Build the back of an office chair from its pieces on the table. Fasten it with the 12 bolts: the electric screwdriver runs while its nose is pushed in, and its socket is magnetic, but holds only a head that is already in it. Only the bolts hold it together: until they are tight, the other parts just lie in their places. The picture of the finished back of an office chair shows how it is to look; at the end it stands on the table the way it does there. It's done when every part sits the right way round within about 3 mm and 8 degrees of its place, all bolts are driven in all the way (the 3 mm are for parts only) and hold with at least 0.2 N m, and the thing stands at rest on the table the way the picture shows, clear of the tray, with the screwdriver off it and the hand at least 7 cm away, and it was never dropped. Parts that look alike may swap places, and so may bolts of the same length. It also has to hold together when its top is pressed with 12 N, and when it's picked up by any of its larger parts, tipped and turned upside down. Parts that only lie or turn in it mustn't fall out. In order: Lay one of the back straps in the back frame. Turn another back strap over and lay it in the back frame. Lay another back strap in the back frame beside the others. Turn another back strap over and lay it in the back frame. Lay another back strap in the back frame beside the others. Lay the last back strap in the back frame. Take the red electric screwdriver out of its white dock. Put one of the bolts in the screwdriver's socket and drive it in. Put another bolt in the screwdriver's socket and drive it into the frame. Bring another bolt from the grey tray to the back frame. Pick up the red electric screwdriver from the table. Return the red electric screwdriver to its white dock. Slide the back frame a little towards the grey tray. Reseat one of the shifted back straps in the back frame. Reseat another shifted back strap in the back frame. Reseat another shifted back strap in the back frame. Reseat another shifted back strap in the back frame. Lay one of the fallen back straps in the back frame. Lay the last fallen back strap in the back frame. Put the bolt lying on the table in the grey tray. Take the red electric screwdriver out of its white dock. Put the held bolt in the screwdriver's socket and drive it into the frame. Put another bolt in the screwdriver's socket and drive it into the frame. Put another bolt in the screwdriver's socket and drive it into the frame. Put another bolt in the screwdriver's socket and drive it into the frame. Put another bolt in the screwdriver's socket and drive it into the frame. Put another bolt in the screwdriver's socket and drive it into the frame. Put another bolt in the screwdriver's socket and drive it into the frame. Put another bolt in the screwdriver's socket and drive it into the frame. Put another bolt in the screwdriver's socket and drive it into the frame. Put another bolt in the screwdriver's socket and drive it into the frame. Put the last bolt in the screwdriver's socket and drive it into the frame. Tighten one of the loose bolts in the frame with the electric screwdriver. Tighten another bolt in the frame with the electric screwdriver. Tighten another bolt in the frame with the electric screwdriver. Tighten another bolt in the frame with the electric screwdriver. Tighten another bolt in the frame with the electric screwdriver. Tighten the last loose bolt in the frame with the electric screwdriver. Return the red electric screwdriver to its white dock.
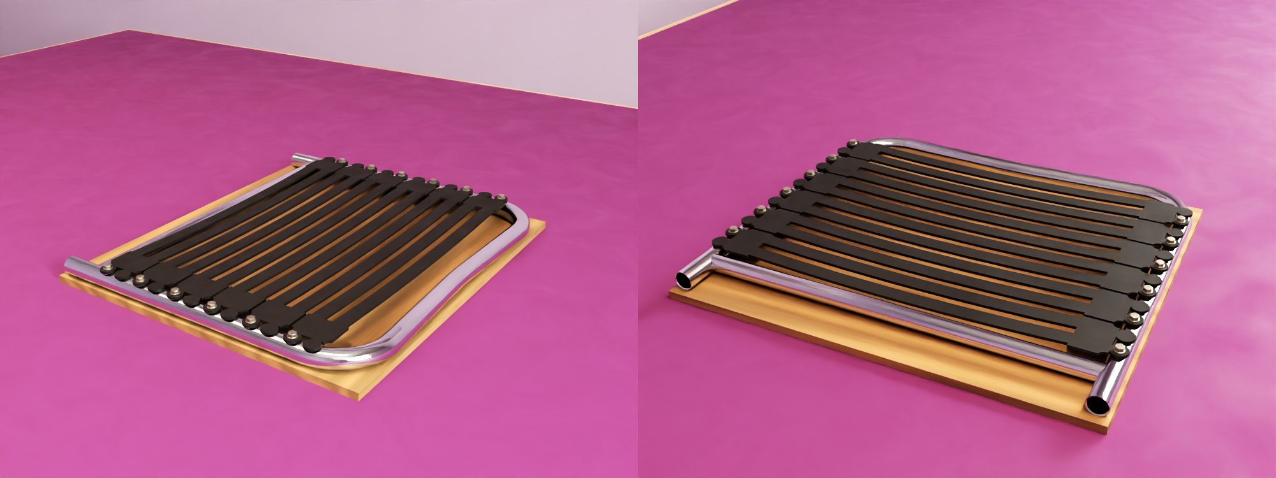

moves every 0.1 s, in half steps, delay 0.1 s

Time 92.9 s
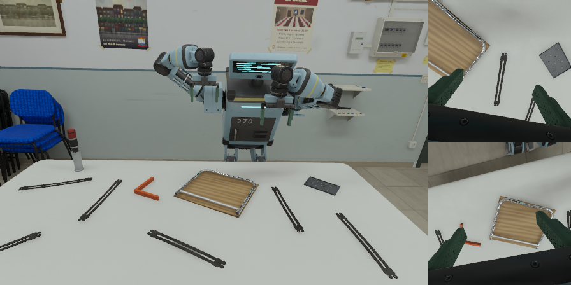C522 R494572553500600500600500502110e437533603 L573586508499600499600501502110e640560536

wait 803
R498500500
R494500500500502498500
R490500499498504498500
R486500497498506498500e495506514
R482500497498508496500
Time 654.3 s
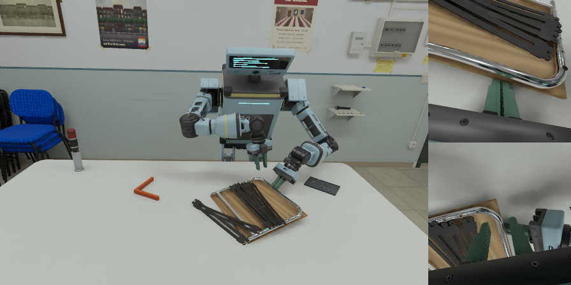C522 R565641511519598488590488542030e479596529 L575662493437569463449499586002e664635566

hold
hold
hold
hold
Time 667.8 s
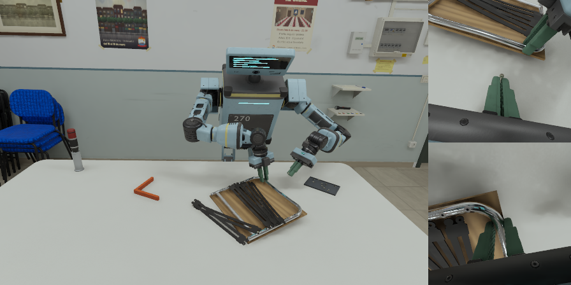C522 R567653503520597489588486545016e482601530 L597646504437568463449499586002e686623578

hold
hold
L500500500
hold
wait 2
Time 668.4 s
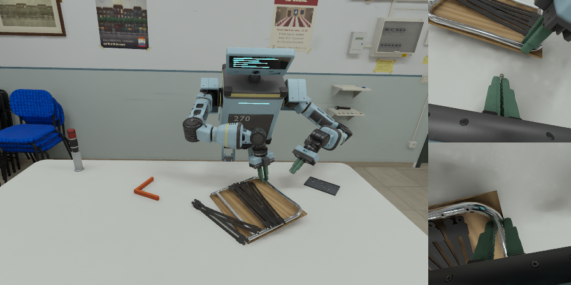C522 R567653503520597489588486545016e482601530 L599644505437568463449499586002e687622579

hold
hold
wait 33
R500498502
R502500504
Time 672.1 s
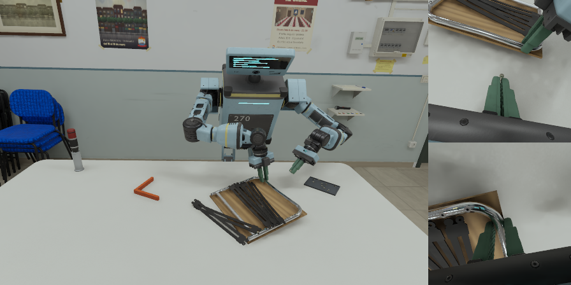C522 R567653503520597489588487545016e482601530 L599644505437568463449499586002e687622579

R507504507500502502500
R511504513500502504500
R512506519498502504500
R514506521
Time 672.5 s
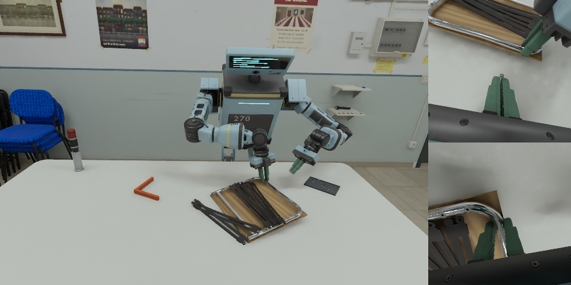C522 R568655504518598488589489544016e483601530 L599644505437568463449499586002e687622579

R512508521500500504500
R512508519500500504500
R514510519500500504500
R514508521500500504500
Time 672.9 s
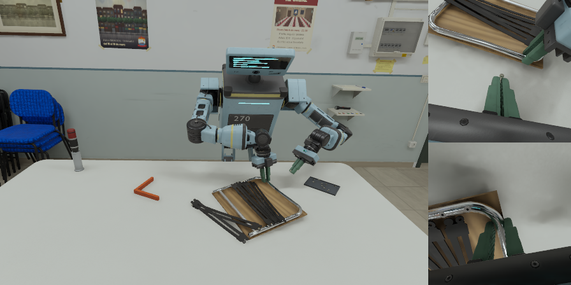C522 R571657508515598487590492544016e486602530 L599644505437568463449499586002e687622579

R514506519498500504500
R514504519
R513504517
R511506517498498502500
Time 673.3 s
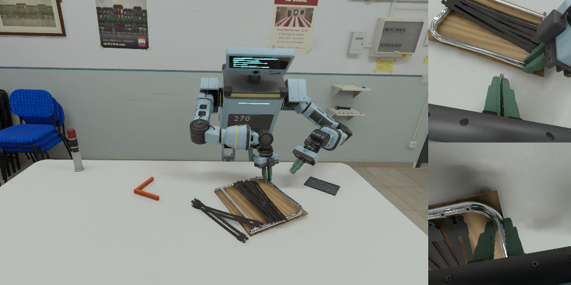C522 R574659512513598486590495544016e490603530 L599644505437568463449499586002e687622579

R513506517498498504500
R515504517
R511504513500500502500
R507502511500500502500
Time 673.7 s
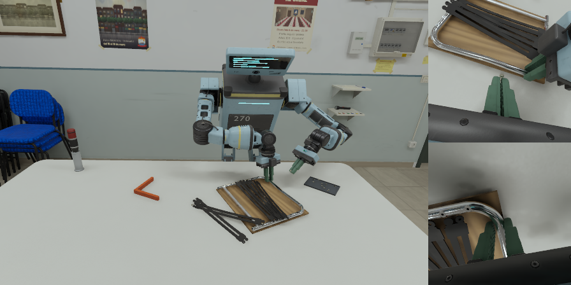C522 R576661515511598485590497544016e493604530 L599644505437568463449499586002e687622579

R505502508500498502500
hold
R502498502500500502500
hold
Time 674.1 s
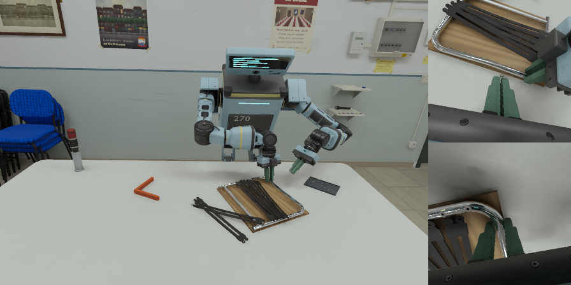C522 R577662516509598484590498544016e495605530 L599644505437568463449499586002e687622579

R500498500
hold
hold
hold
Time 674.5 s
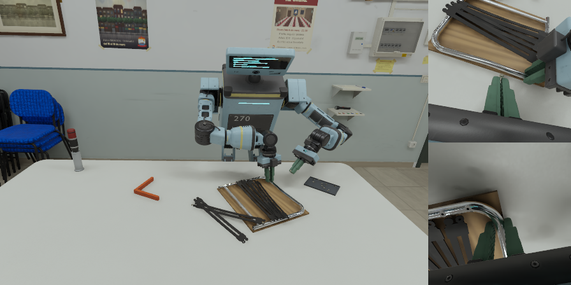C522 R577662516509598484590499543016e495605530 L599644505437568463449499586002e687622579

hold
hold
hold
hold
